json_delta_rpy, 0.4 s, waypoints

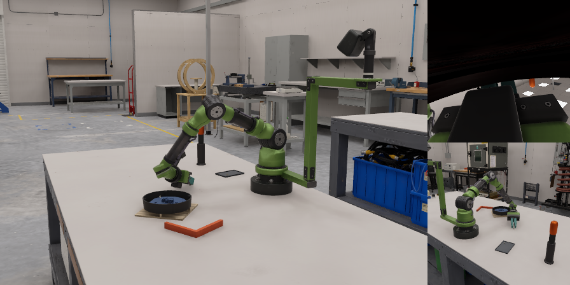R 283 -193 23, -71 -58 -41, 63 -77 0, 12. Camera 933 1552 513, -39 -90 -17, -92 40 0

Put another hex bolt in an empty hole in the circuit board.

{"arm": {"position": {"x": 0.0, "y": 0.3, "z": -4.6}, "rotation": {"roll": 0.3, "pitch": -0.1, "yaw": 0.6}}}
